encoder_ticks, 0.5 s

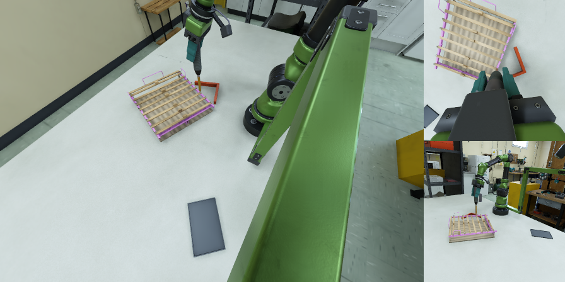R joints -13 -13 -8 125 -16 58 -18, 324 23 229, 32 4 -95, 12 -99 0, 35. Camera 12 444 528, 23 -41 -88, -87 -49 0
1905,1896,1954,3469,1863,2703,1847,35

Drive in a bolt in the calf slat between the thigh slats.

1906,1899,1953,3476,1866,2692,1849,0
